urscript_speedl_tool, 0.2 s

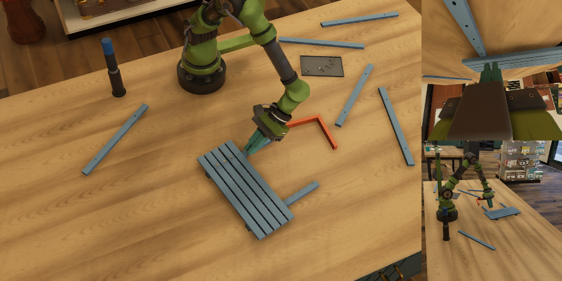R 113 1112 752, -55 76 -34, 57 4 -82, 6. Camera 1171, 0 82 57, 100 1 0

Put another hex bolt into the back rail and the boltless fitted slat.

speedl(in_tool([-0.013, 0.018, 0.033, 0.04, -0.17, 0.03]), a=5)
rq_move(237)
